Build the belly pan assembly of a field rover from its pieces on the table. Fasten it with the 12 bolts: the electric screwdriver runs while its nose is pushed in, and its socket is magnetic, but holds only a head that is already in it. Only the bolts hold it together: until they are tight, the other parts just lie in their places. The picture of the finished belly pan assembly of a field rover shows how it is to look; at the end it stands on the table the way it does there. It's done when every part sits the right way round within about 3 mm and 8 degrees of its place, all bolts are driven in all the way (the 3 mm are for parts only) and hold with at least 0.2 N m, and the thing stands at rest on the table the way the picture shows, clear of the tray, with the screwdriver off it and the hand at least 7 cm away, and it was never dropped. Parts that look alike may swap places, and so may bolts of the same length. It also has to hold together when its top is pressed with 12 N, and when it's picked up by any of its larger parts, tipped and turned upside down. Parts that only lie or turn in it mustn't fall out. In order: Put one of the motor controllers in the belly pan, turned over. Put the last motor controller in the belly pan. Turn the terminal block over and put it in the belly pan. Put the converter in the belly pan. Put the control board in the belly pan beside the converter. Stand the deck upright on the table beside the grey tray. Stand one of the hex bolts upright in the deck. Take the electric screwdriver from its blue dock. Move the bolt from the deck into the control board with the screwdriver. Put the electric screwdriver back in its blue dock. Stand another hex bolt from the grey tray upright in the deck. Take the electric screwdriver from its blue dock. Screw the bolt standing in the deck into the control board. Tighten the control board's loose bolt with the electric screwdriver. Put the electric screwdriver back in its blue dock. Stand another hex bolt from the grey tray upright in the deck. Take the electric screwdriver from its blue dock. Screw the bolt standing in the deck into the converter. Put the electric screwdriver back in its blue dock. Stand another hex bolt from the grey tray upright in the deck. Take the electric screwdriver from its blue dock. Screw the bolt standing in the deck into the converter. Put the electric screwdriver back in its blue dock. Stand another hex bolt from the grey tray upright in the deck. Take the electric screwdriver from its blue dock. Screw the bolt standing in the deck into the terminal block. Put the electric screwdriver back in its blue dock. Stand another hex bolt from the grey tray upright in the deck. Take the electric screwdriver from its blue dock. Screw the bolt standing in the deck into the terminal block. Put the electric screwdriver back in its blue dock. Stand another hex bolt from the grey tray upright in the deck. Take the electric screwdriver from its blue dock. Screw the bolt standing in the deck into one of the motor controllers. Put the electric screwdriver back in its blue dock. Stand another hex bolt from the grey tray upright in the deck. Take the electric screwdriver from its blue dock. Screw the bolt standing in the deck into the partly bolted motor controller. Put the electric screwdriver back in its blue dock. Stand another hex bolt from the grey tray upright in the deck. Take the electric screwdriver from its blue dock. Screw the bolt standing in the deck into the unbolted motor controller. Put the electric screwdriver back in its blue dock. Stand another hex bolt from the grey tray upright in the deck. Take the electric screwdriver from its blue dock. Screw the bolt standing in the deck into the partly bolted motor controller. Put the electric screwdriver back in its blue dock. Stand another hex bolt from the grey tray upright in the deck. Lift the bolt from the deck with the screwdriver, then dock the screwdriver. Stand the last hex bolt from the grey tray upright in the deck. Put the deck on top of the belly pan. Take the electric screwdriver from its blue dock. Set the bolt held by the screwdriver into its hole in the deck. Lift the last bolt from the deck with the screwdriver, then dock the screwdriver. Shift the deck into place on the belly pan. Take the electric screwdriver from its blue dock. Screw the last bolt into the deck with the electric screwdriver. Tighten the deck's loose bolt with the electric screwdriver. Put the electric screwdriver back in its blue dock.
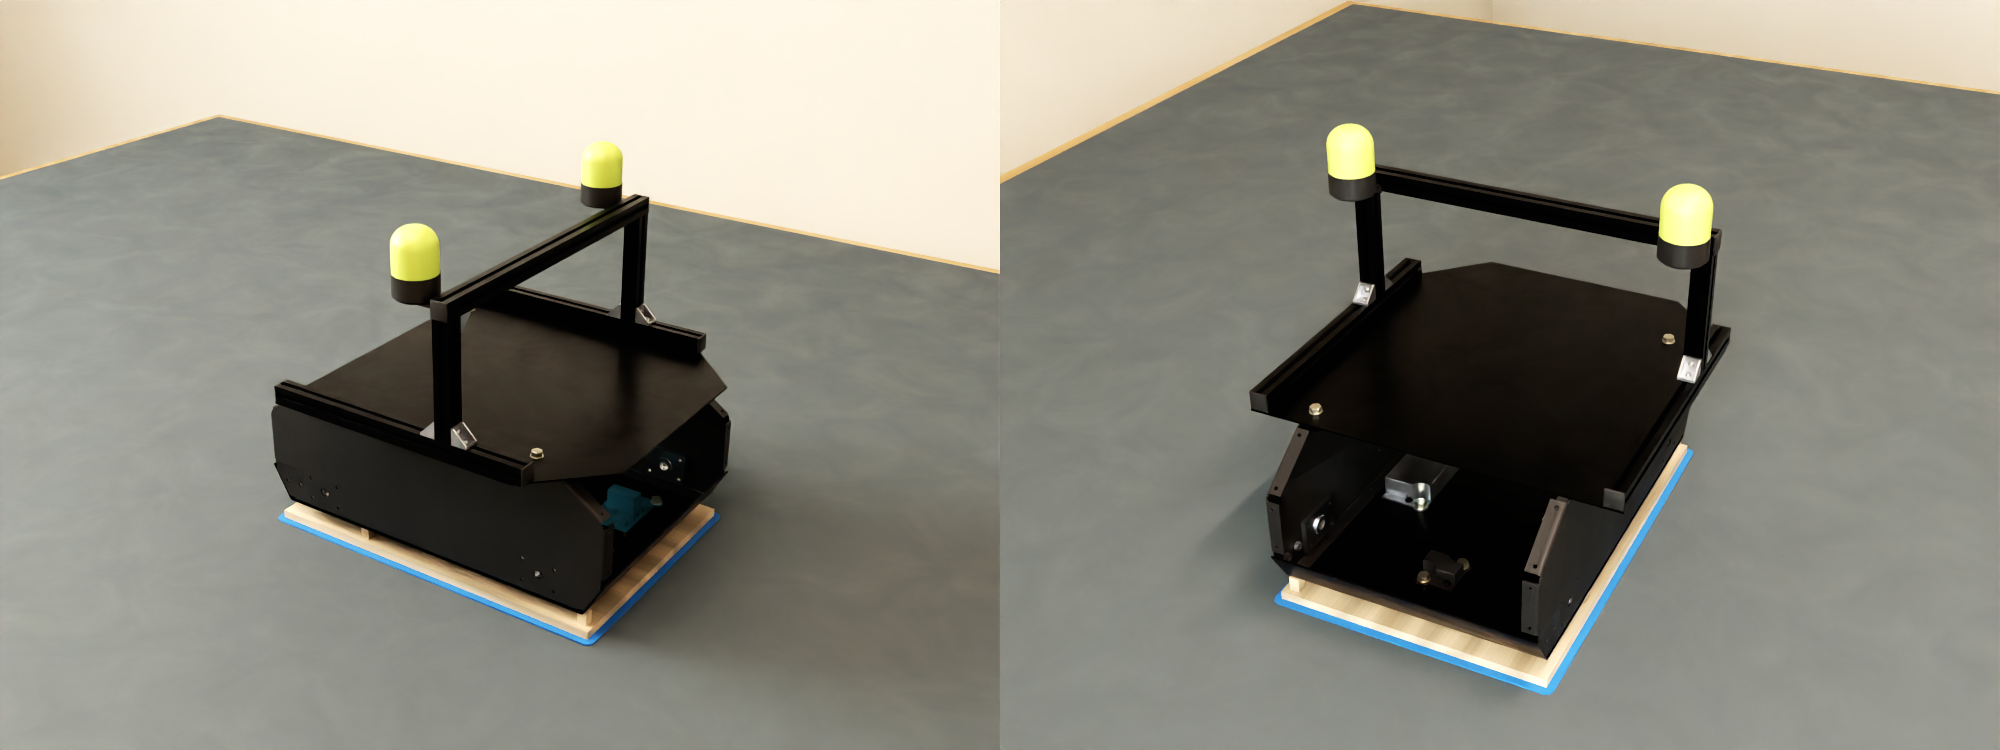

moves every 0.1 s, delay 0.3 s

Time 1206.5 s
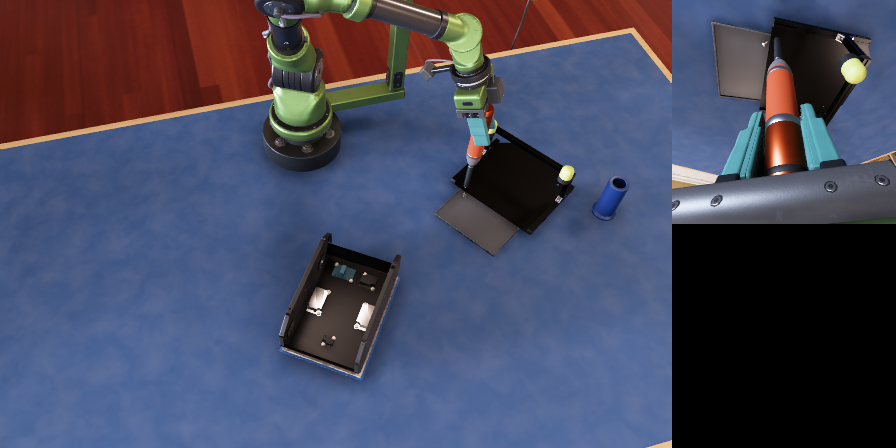C555 R570729460532594487535501594034e479647459

R500502500
hold
R500502501
R499502501
hold
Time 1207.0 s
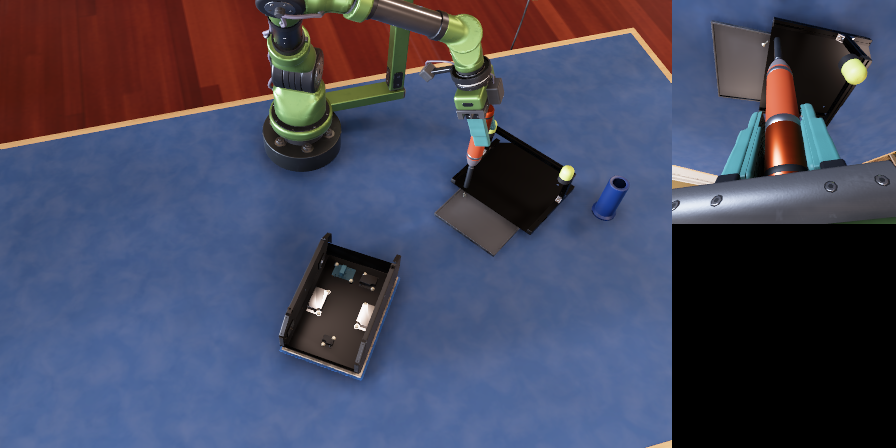C555 R570729460532594487535501594034e480647459

R498502500
R498502500500500500500
R498502499
hold
R499502499
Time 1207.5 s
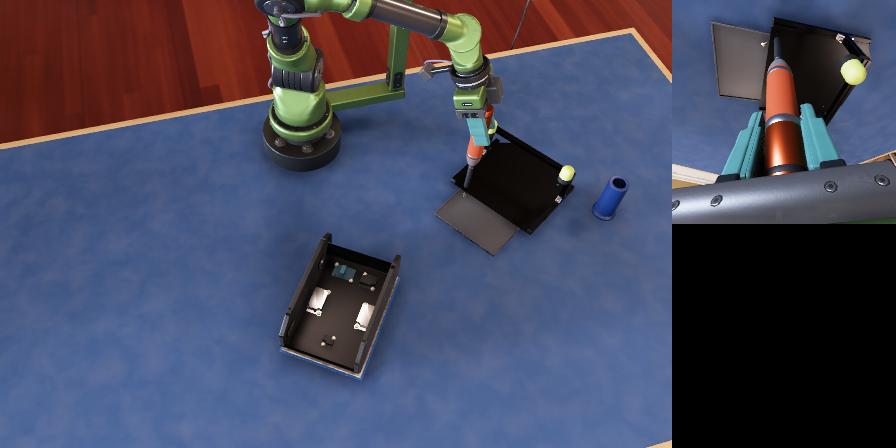C555 R570729461533594487535501594034e479647459

R500502499
hold
R500502500
R500500500
R500497500
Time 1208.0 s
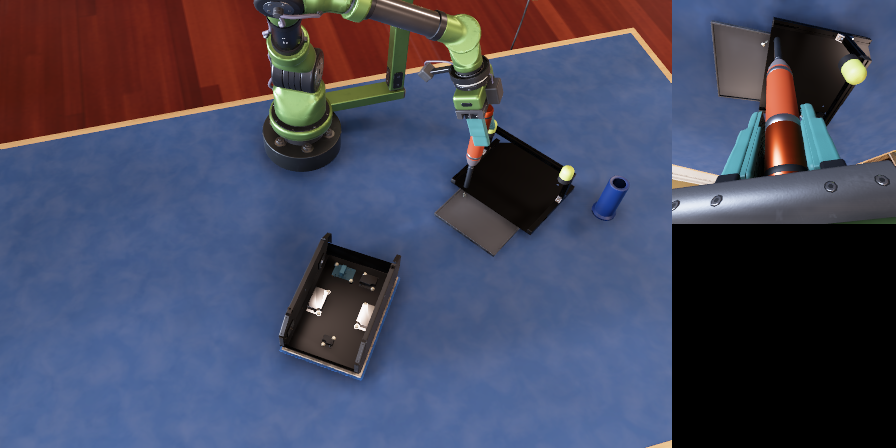C555 R570729460533594487535501594034e479647459

R499495500
R500491500
R496488500
R487488500
R478490499
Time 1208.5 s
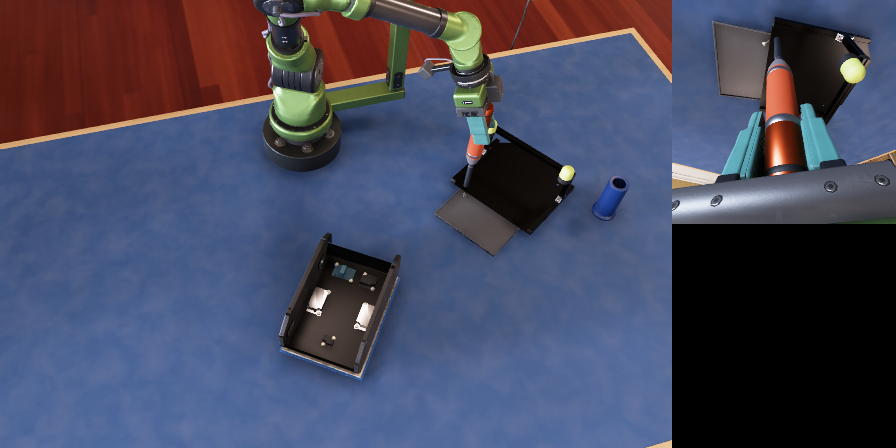C555 R570728461532594487535501594034e479647460

R472492499
R477495499
R489498500
hold
hold
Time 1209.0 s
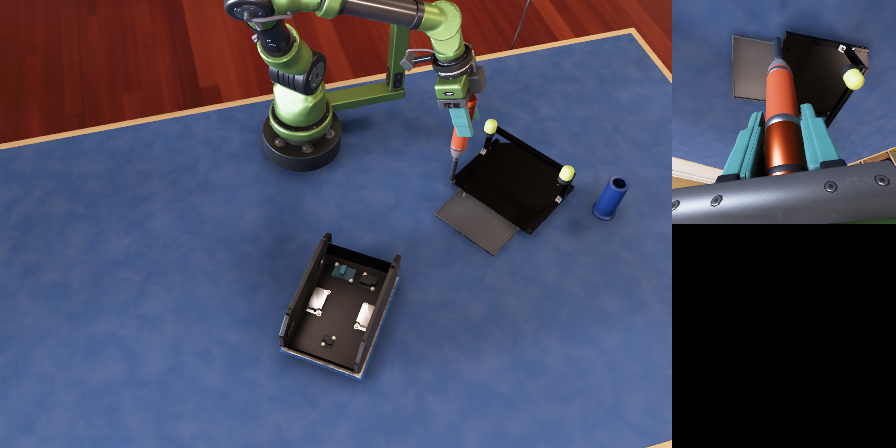C555 R560723460533594487535501594034e468649459

hold
hold
hold
hold
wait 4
R500498500
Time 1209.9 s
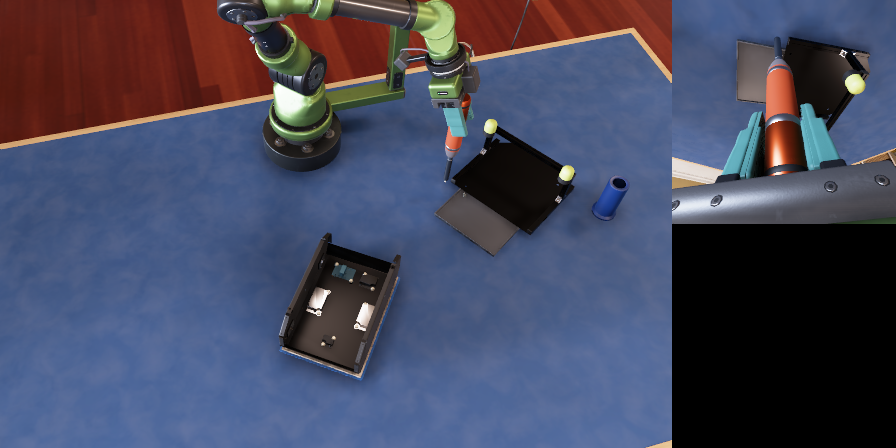C555 R558723460532594487535501594034e465649458

R500494500
R499487500
R499477500
R501468499
R503463499
R506462500
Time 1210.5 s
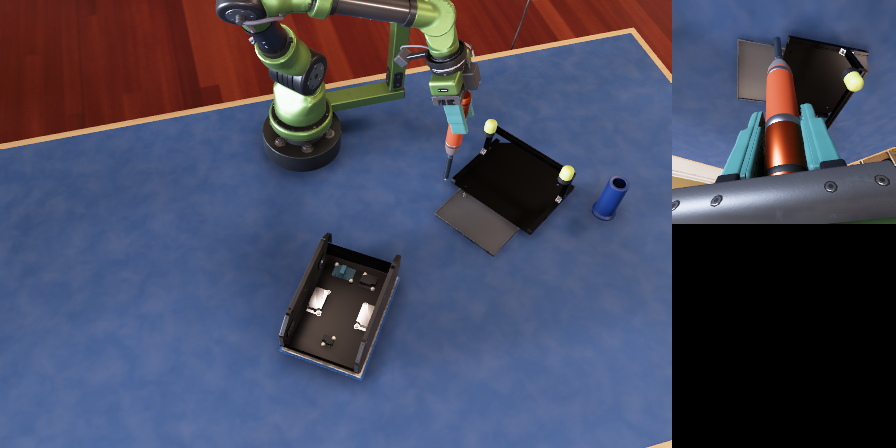C555 R558720460532594487535501594034e464650458

R514463499
R523466497500499499500
R531468495499499498500
R537471493499499498500
R538476493e537492513
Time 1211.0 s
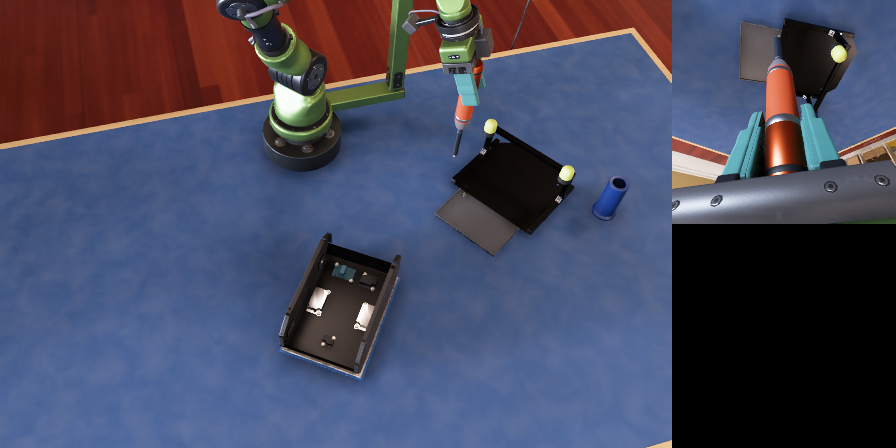C555 R561701460532594487535501594034e465648461

R537481494499499498500
R537486493
R538490492499499498500e537509486
R540494492
R544500492500499498500
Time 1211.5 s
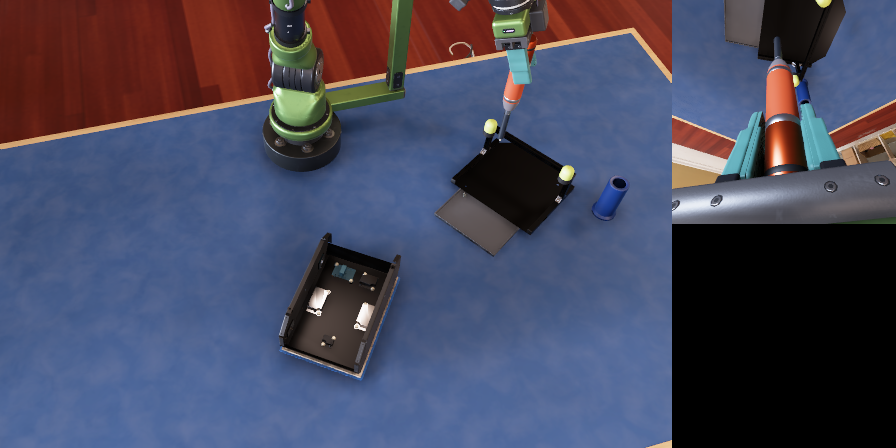C555 R580686457534593487533501594034e484644467

R548504493
R549509492499499498500
R548513492499499498500
R546518492499499498500
R544523493499499498500
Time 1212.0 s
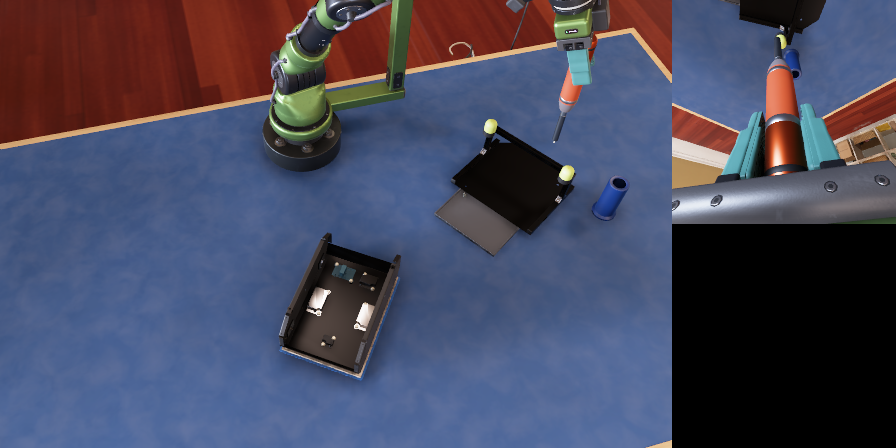C555 R603684453537592487532501595034e507651461

R540528493500499498500
R535531492500499498500
R526532493
R517532495e512519494
R510530497500500500500
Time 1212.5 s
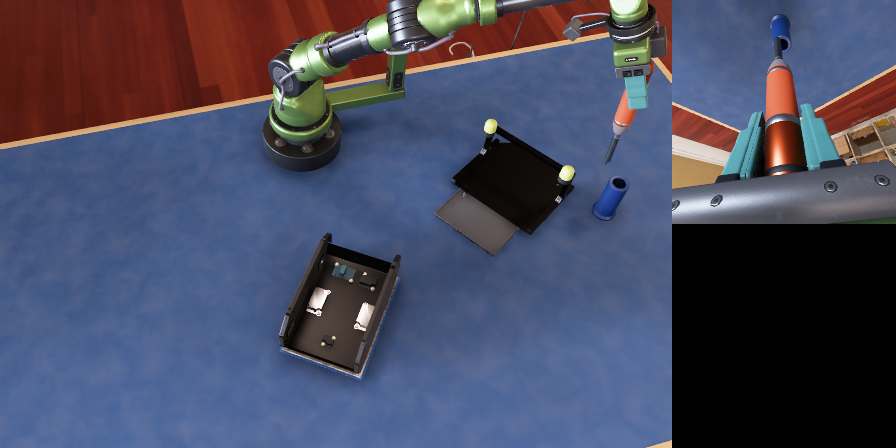C555 R628695449540591487530501595034e531667462

R505528498500500501500
R504525498501500503500
R505522498502500504500
R505520499501500504500
R504518499501500504500
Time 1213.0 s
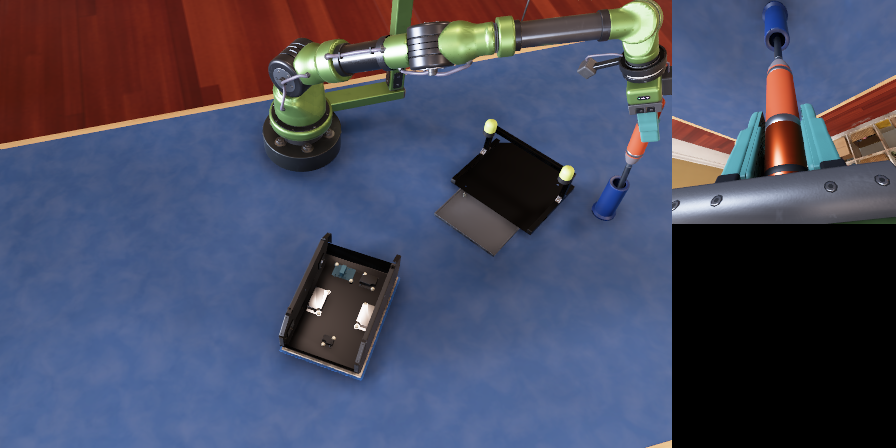C555 R637712447540591487529501596034e538676460

R503515498
R501512499
R500511500
R500509501
R499507501
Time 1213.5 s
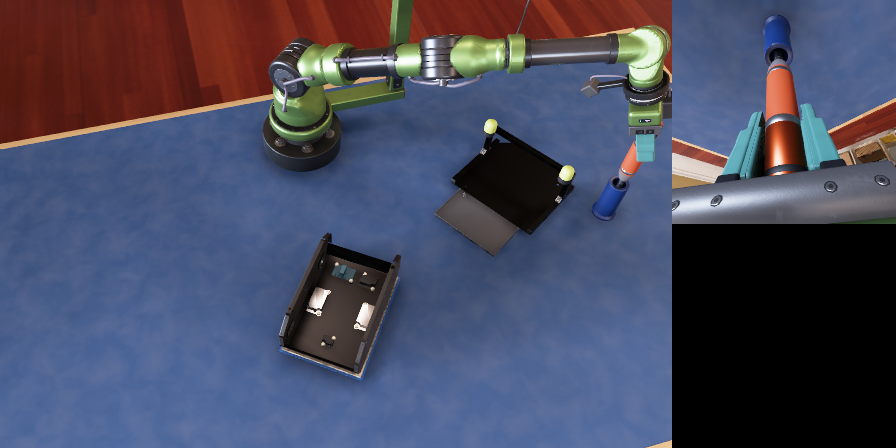C555 R639723446534594489529500596034e544684462

R499504500
hold
R500500500
R500500500
hold
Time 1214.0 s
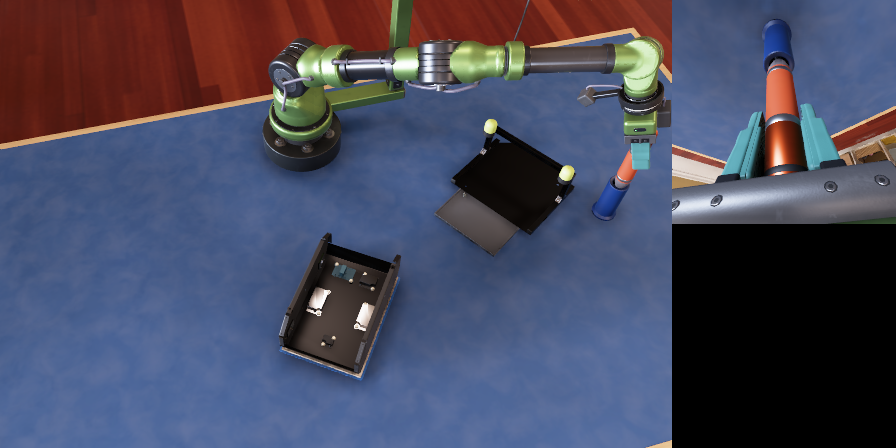C555 R639728446534593489529500596034e543684460

R500500499500500500518
hold
hold
hold
hold
